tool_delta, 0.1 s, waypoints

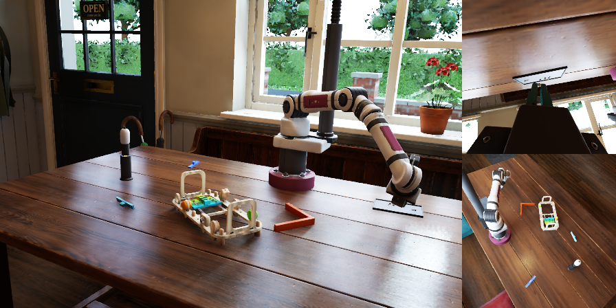R 524 421 1140, 33 56 76, -81 -24 53, 6. Camera 471, 1 24 97, 100 -3 0

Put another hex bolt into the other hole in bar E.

R534522464507510525494
